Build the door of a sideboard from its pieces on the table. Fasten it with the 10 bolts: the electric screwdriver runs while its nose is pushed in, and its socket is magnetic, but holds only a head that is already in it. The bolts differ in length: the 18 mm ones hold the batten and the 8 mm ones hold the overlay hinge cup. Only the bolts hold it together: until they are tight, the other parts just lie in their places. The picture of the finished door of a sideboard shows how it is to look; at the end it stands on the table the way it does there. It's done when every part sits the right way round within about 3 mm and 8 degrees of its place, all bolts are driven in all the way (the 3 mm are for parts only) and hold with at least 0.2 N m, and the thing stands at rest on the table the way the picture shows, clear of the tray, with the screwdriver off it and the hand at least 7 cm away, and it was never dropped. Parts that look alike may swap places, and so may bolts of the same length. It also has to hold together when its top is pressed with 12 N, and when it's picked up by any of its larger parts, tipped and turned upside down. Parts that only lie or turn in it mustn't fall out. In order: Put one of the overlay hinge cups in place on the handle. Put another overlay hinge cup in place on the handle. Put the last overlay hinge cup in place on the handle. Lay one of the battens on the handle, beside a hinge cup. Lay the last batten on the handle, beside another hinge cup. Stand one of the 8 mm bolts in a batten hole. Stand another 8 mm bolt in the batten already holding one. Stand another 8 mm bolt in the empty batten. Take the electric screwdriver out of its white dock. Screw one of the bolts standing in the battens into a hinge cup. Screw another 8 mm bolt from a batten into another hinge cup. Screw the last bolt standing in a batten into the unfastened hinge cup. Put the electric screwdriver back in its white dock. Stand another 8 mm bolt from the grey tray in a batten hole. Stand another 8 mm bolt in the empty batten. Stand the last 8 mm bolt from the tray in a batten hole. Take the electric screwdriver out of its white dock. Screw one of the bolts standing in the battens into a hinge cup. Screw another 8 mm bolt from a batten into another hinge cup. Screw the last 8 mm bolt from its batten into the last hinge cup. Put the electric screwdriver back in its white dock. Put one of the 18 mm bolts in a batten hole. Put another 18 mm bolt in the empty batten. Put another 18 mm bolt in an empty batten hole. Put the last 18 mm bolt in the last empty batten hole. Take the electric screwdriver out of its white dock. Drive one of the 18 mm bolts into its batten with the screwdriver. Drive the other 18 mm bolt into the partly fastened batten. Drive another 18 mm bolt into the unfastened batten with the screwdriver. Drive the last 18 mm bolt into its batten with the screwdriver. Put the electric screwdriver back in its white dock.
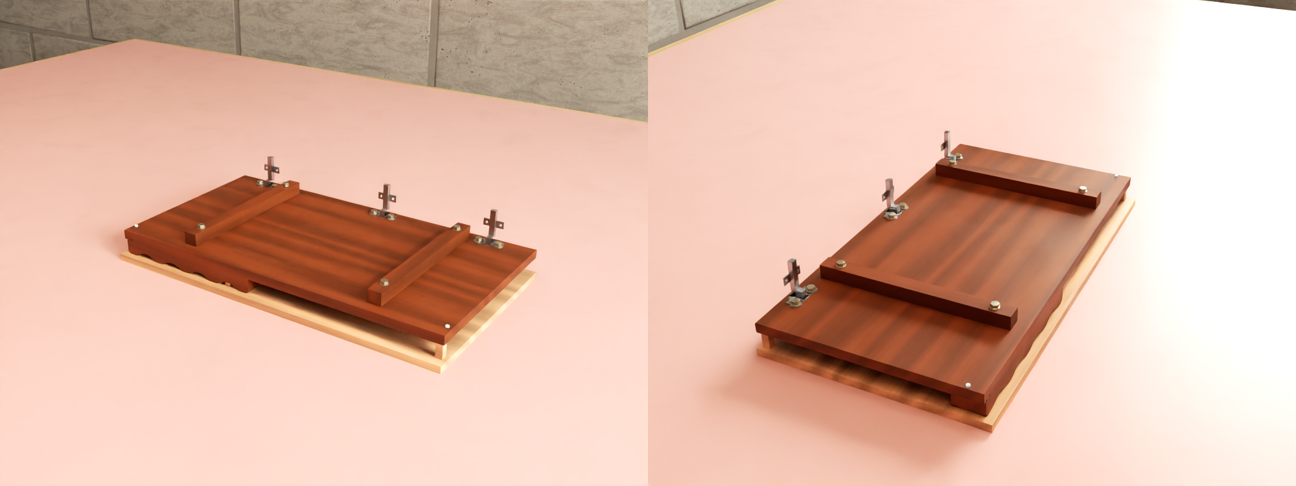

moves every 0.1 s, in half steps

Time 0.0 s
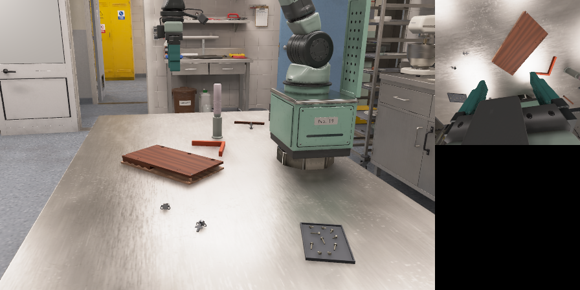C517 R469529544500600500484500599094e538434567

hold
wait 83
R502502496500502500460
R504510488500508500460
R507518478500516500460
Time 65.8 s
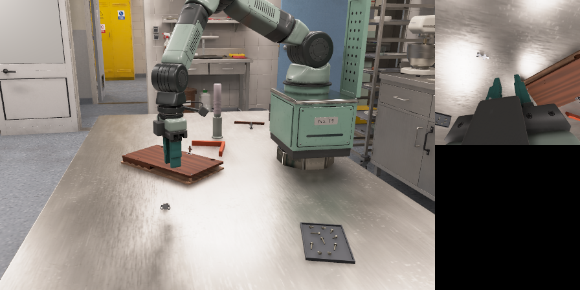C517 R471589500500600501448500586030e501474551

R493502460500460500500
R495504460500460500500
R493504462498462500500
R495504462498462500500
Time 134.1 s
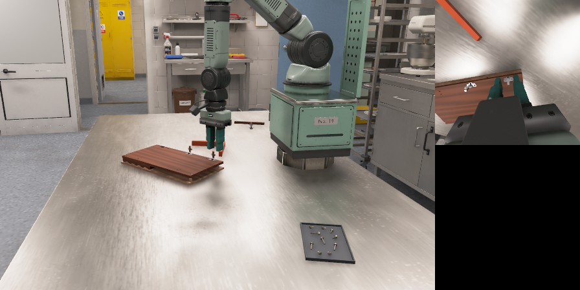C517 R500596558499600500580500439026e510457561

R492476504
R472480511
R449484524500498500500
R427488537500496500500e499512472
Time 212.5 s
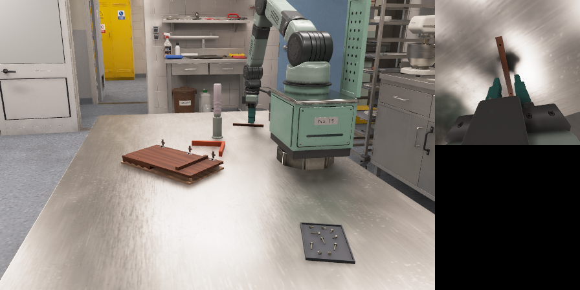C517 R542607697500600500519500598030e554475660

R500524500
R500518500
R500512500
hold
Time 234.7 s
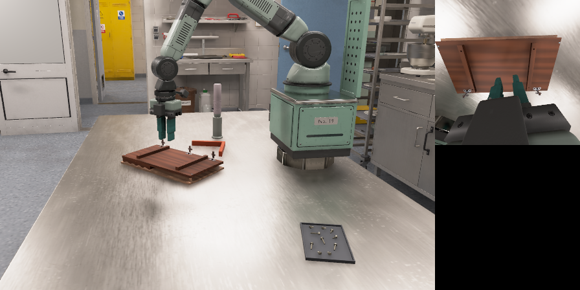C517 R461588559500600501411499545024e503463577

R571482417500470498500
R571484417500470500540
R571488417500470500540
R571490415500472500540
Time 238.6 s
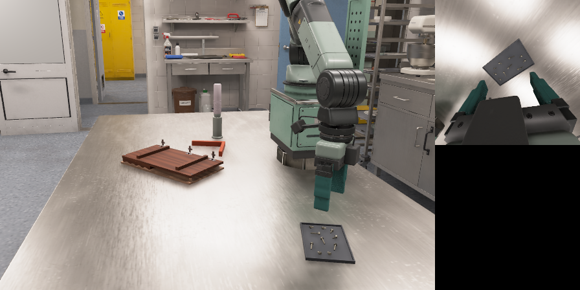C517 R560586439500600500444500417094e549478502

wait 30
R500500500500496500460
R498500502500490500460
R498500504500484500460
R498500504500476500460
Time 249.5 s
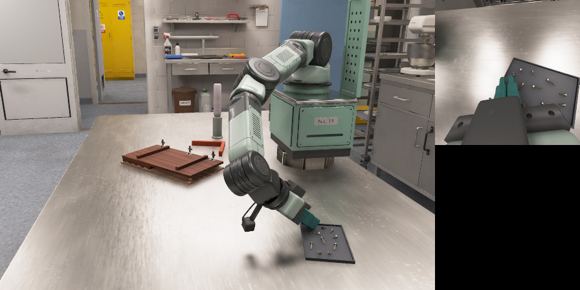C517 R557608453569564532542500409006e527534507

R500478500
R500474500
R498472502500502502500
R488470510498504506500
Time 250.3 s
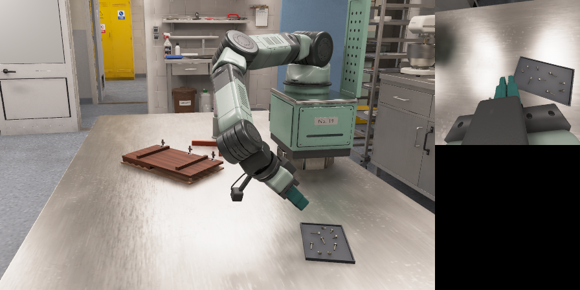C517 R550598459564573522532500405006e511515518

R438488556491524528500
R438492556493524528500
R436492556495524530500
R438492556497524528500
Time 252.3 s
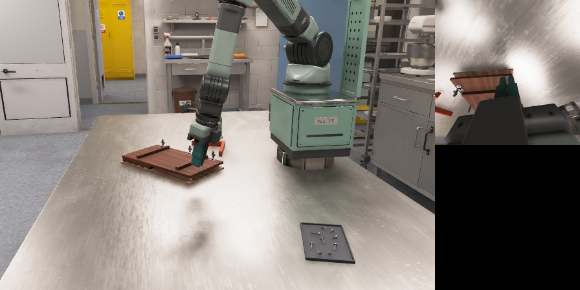C517 R485596521476596514449500414006e524463529

R450508550513518521500
R463512539511516516500
R473516529510512512500
R487516516
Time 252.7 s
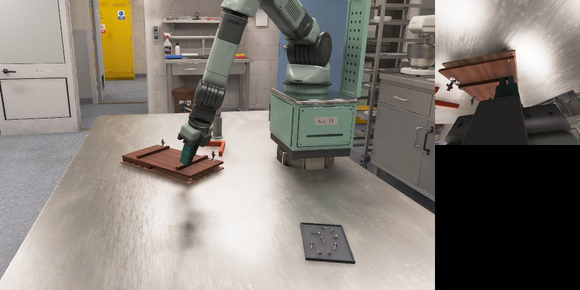C517 R477598530468591524440500420006e527469520

R496512506
R500506500
hold
hold
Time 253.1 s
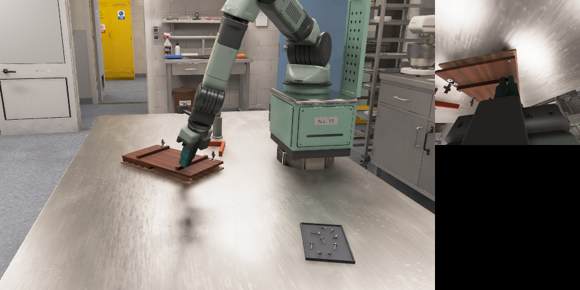C517 R476600530467591525439500421006e528471519

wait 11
R498500502
R496502504
R492504508
R492504508
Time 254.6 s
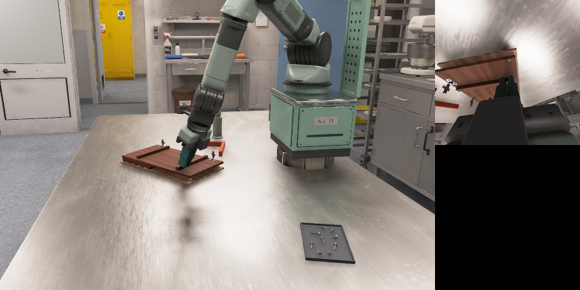C517 R475600531467591525439500420006e527472519

R494502506
R496502502
R498502502
R500504500
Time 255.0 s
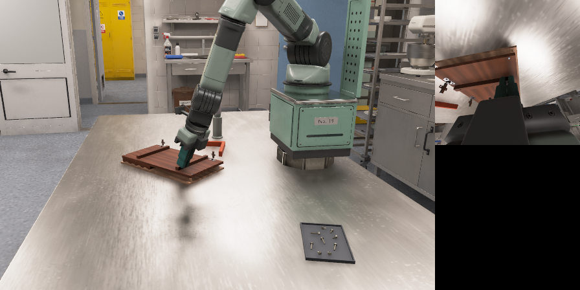C517 R474601532467591525439500421006e526472519

hold
R500502500
R500502500
hold
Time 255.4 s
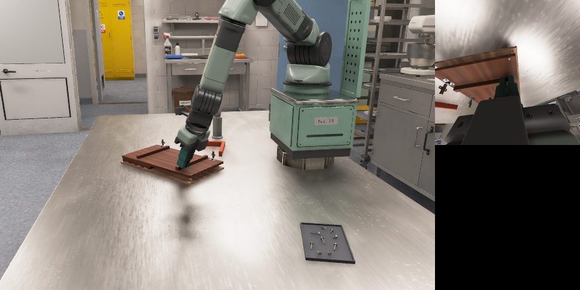C517 R474601532467591525439500421006e526473519

R500502500
hold
R500504500
hold
hold
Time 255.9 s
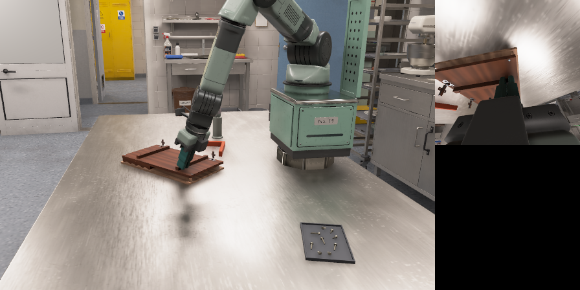C517 R474602532467591525439500421006e526473518

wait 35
R500500500500500500506
hold
hold
hold
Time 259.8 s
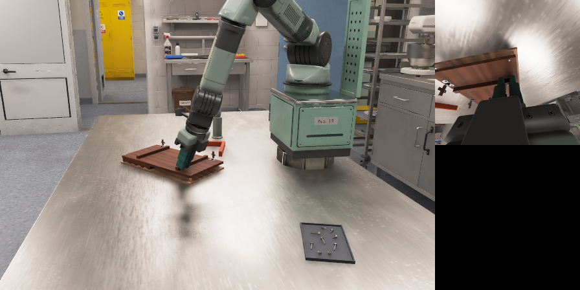C517 R474602532467591525439500421012e526473518

hold
R500490502
R500478502
R500470500
R502472496500502500500
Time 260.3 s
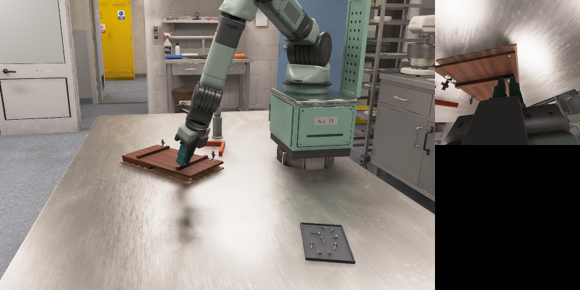C517 R474598532467591525439500420012e526470520

R512476488496506496500
R527478477492512492500
R543482466490520488500
R558488454487526483500
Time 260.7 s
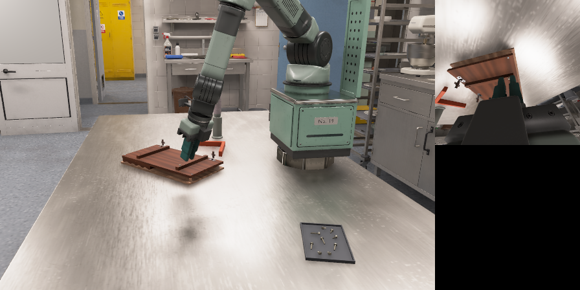C517 R480594528473593524433500426012e525464527

R564492448483528483500
R566492444481530483500
R568496442481530483500
R566498442479530483503
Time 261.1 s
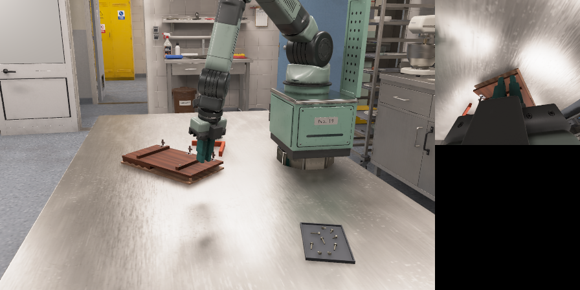C517 R493592517488598515419500441012e523460533

R566498442479530485500
R564498444478532487500
R566500440476530489500
R564500442476530489503
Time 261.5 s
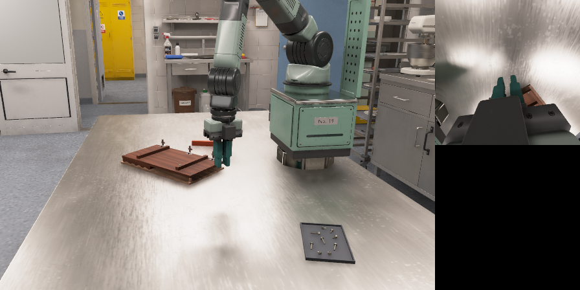C517 R506592505499600501408499460015e523459534

R564500440476530491495
R560502440476530493500
R562502438474530493500
R560504440474530493500
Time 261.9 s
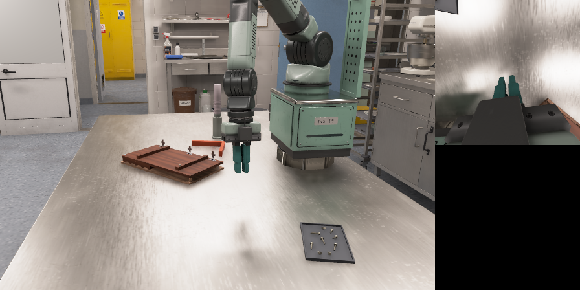C517 R519592492503599484402500481010e526458532

R560504442474530495500
R560504442474530499500
R560502440474530501500
R558502440476530501500
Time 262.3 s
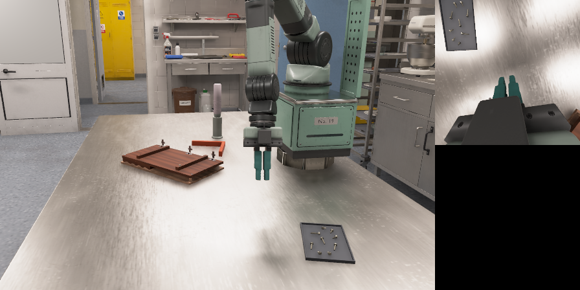C517 R531593480499594466400500502010e533459524

R556504442476530501500
R558506440474530503500
R558506440474530505500
R558508442476530507500
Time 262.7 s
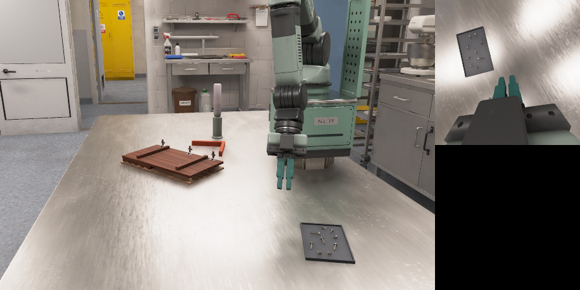C517 R543594468488587451403500524010e545463514

R554508444476530507500e568534448
R556510444476530509500
R552512446476530511500
R556516448478528511500
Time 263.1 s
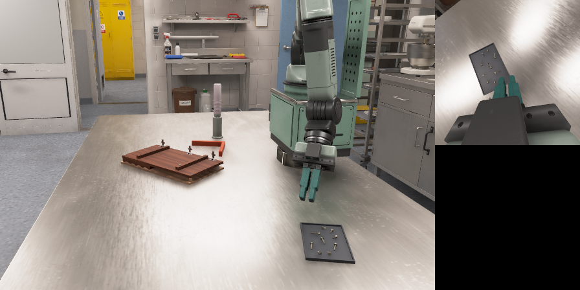C517 R554596457472576442410500544010e560471503

R550520452480526511500
R544524458484524511500
R533530467488518510500
R523534479492512506500
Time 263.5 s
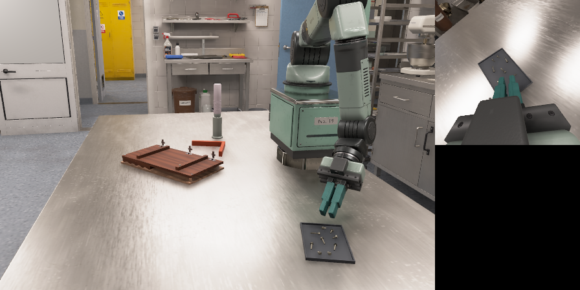C517 R563600448456566439419500558010e575482496

R512528490494506504500
R506518496
R500508498500500500500
hold
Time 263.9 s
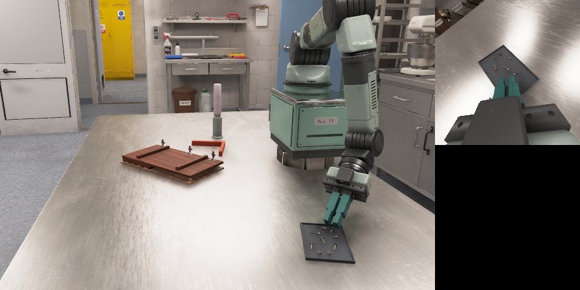C517 R565605446453564439421500561010e578488494

R500500500
hold
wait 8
R500502500
R502508500
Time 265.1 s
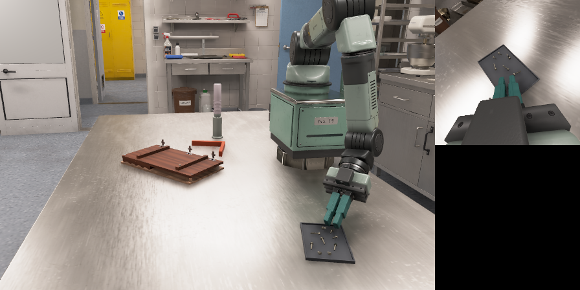C517 R565605447454564439420500561010e578488494

R502510500
R502510498
R500506498
R500506500
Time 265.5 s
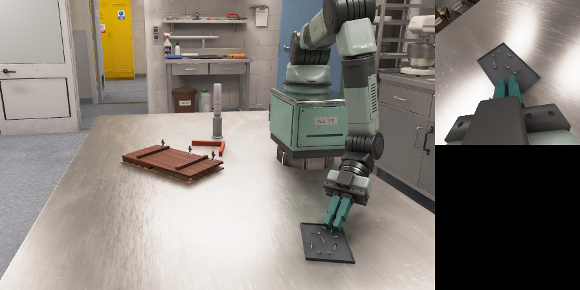C517 R565607446454564439420500561010e578489493

R500504500
R500504500
R500504500
hold
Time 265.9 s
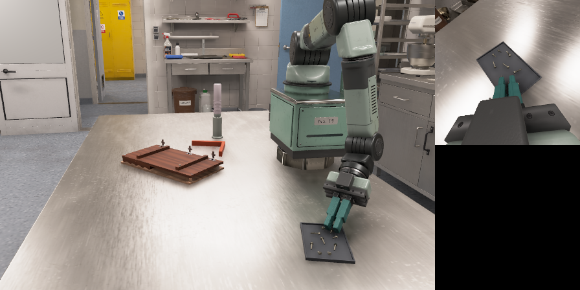C517 R565608446454564439420500561010e578490493

R500504500
R500500500
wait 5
R500500500500500500497
hold
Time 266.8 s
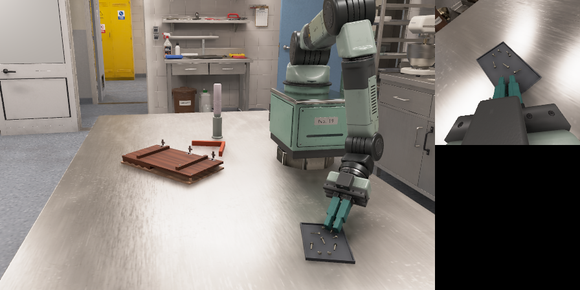C517 R565608446454564439420500561006e578490493

R500500500500500500497
hold
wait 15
R500498500
R500490500
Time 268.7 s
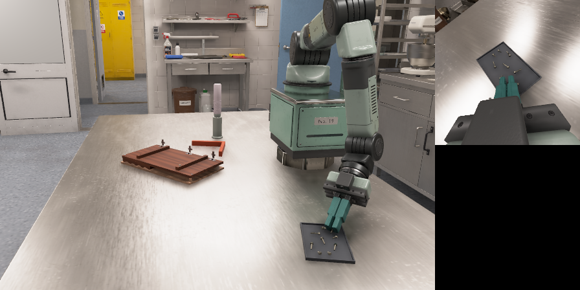C517 R565608446454564439420500561006e578490493

R500480500
R500474500
R498472502
R491468514502504496500
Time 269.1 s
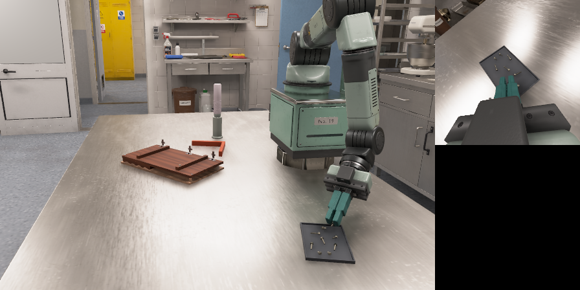C517 R565603446454564439420500561006e578486494

R481468527504506490500
R466470549507512484500
R454476566509516478500
R445482580509520472500
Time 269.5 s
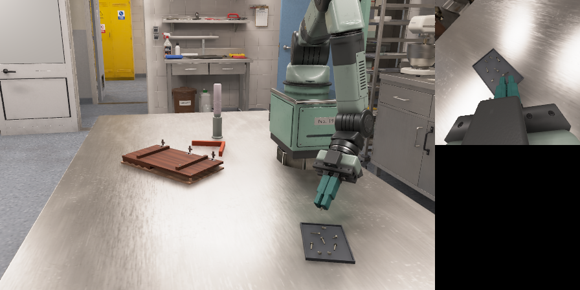C517 R559597456456571446426505567006e570475499

R441488582507520470500
R439490586507524470500
R443494582507524470500
R441494584505526470500
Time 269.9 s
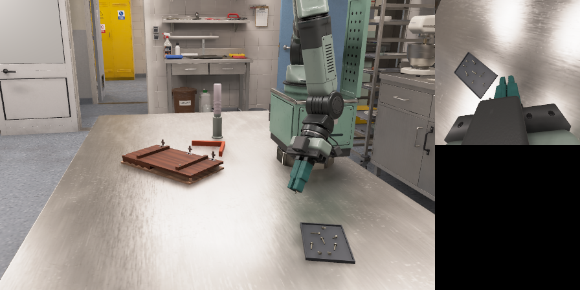C517 R547595473465582456439516578006e553467508

R445496580505526472500
R445496580505526474500
R445494580503528474500
R447496578503528474500
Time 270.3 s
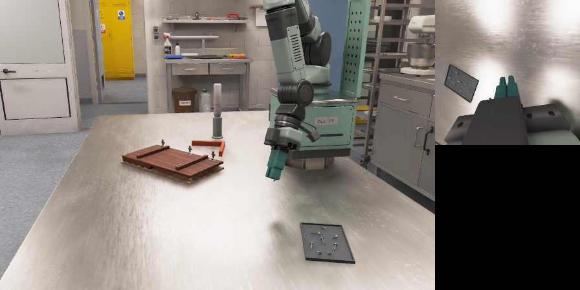C517 R536594489473589464459524588006e535462520

R447498576503528474500
R447500574503528476500
R449500572503528476500
R449500572505530476500
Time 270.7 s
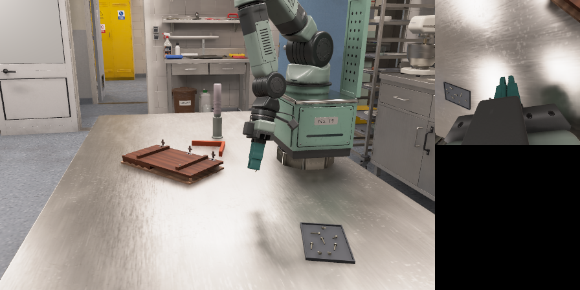C517 R525593505483594470482527595006e521459537

R449500574505530476500
R449500572503528476500
R447500574503530476500
R449500570505530476500
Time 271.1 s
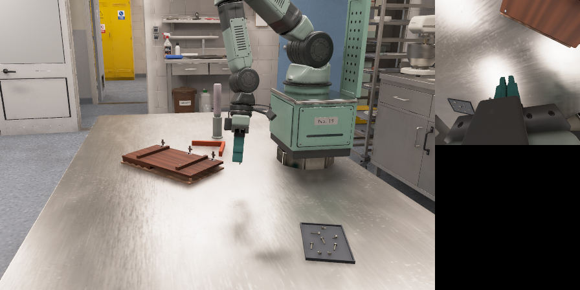C517 R515593520494597475507526596006e512458555

R449502570505528474500
R451502568505528474500
R451504570505528474500
R451506572505528474500
